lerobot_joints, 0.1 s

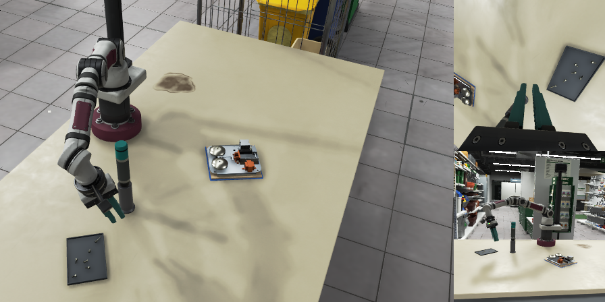R joints 66 65 40 -17 104 122, 275 -443 874, 17 29 -94, -65 -69 -33, 13. Camera 786 -1160 1820, -24 73 -64, 93 36 7
{"j1.pos": 65.5, "j2.pos": 65.2, "j3.pos": 40.2, "j4.pos": -16.9, "j5.pos": 104.0, "j6.pos": 121.6, "grip.pos": 16}

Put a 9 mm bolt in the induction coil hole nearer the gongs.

{"j1.pos": 65.8, "j2.pos": 66.0, "j3.pos": 37.2, "j4.pos": -21.3, "j5.pos": 103.1, "j6.pos": 130.0, "grip.pos": 16}
